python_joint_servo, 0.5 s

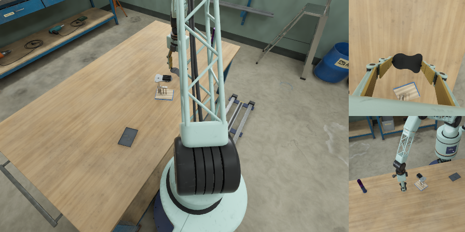R joints 54 51 98 0 30 -141, 509 -663 86, 1 -1 -100, -100 5 -1, 108. Torso joints 166. Base. Camera 19 148 825, 31 -49 -82, -84 -54 0
arm.servo_j([0.945, 0.894, 1.713, 0.002, 0.522, -2.470])
arm.gripper.move(0.108)
torso.move(0.166)
base.move(0.000, 0.000, 0.000)

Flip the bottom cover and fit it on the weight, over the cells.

arm.servo_j([0.916, 0.728, 1.819, 0.001, 0.590, -2.243])
arm.gripper.move(0.098)
